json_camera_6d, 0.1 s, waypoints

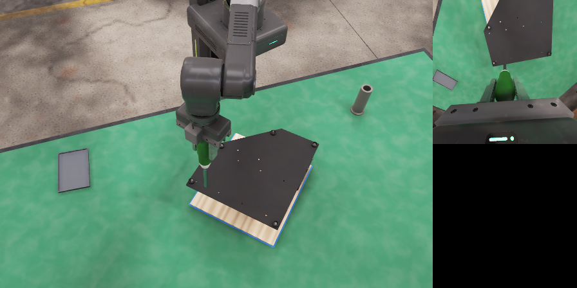R -27 12 890, 0 58 81, 82 46 -33, 36. Camera 1057, 0 -58 -81
{"arm": {"position": [-0.027, 0.012, 0.890], "rotation": [0.567, -0.670, 0.479, 0.824, 0.459, -0.333], "gripper": 0.036}}

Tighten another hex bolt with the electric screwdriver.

{"arm": {"position": [-0.073, -0.007, 0.903], "rotation": [0.568, -0.672, 0.476, 0.823, 0.466, -0.324], "gripper": 0.026}}
